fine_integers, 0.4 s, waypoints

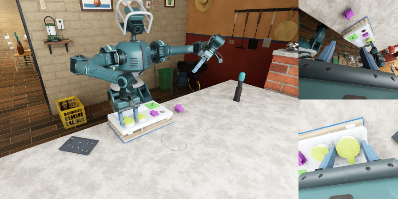R 530 -337 77, 0 0 -100, 0 -100 0, 65. L 511 130 244, -19 -60 -77, 67 -65 35, 66. Base. Camera 1170 -657 530, -74 51 -43, 57 82 -1
52994,-33709,7723,31415,-73,-61,6526,51119,13013,24414,23918,8563,-5445,6555,0,0,0

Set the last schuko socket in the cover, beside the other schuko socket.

53062,-33714,11618,31436,-85,-54,6526,51425,8145,16823,27768,4921,-3661,5257,2,-13,-1
